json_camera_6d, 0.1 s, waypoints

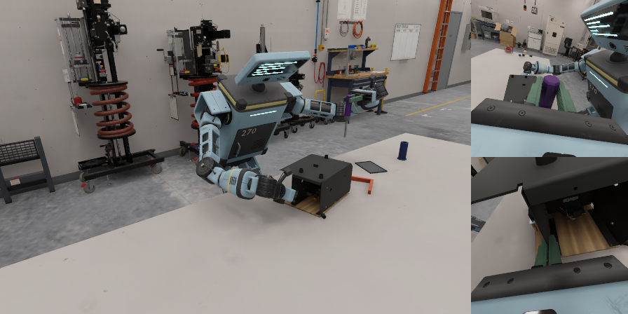R 242 159 1205, 63 23 74, 71 22 -67, 1. L 526 -268 1350, -88 27 -40, -47 -29 83, 27. Base. Camera 624, -4 -94 -35
{"right": {"position": [0.242, 0.159, 1.205], "rotation": [0.317, -0.948, 0.026, 0.712, 0.220, -0.667], "gripper": 0.001}, "left": {"position": [0.526, -0.268, 1.350], "rotation": [-0.108, -0.917, -0.384, -0.468, -0.294, 0.833], "gripper": 0.027}, "base": [0.000, 0.000, 0.000]}

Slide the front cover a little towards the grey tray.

{"right": {"position": [0.246, 0.155, 1.211], "rotation": [0.327, -0.945, 0.028, 0.699, 0.222, -0.680], "gripper": 0.001}, "left": {"position": [0.525, -0.269, 1.350], "rotation": [-0.112, -0.917, -0.384, -0.464, -0.293, 0.836], "gripper": 0.000}, "base": [0.000, 0.000, 0.000]}
